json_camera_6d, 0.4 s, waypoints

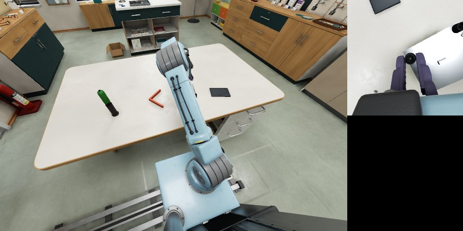R 121 -264 788, 55 58 61, -18 79 -59, 16. Base. Camera 1407, 0 -58 -81
{"arm": {"position": [0.121, -0.264, 0.788], "rotation": [0.818, -0.215, -0.534, -0.179, 0.787, -0.590], "gripper": 0.016}, "base": [0.000, 0.000, 0.000]}

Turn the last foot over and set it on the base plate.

{"arm": {"position": [0.123, -0.239, 0.825], "rotation": [0.773, -0.265, -0.576, -0.165, 0.792, -0.587], "gripper": 0.000}, "base": [0.000, 0.000, 0.000]}
